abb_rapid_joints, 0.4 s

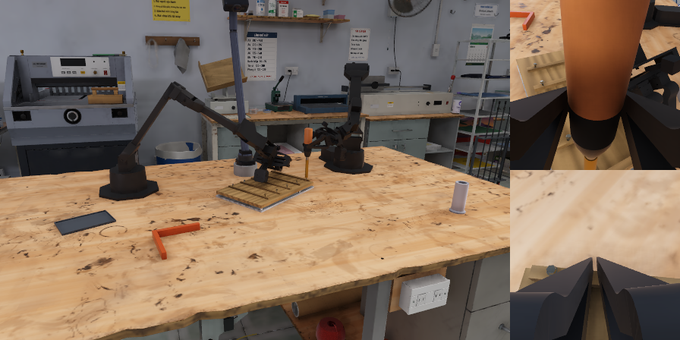R joints 71 36 85 60 47 -96, 126 104 803, -46 58 -67, 78 62 0, 3. L joints 33 -14 147 97 53 51, 230 167 920, -1 -94 -34, -100 0 1, 30. Camera 1417 -471 1230, -90 33 -29, 34 94 1
T_ROB_R: MoveAbsJ [70.7,36.4,84.7,59.6,46.8,-96.2], vmax, fine, tool0;
T_ROB_R: g_MoveTo 2.7;
T_ROB_L: MoveAbsJ [33.0,-14.2,147.2,97.1,53.1,50.8], vmax, fine, tool0;
T_ROB_L: g_MoveTo 30.1;

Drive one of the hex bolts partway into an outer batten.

T_ROB_L: MoveAbsJ [33.2,-13.6,147.1,97.4,52.9,50.3], vmax, fine, tool0;
T_ROB_L: g_MoveTo 20.1;
